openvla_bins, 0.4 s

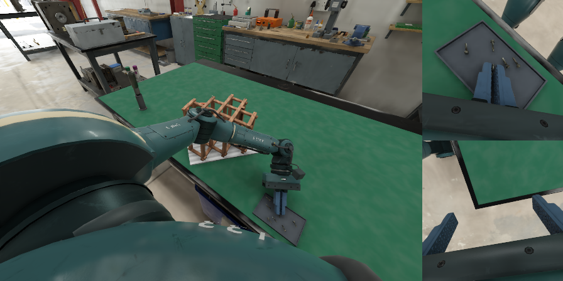R 460 193 204, 0 71 70, 65 -53 54, 110. L 229 233 520, -6 100 -8, -100 -6 6, 6. Base. Head 41 45. Camera 551, 0 -71 -71

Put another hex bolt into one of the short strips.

128 128 128 128 128 128 254 127 124 124 128 128 128 0 128 128 128 128 128
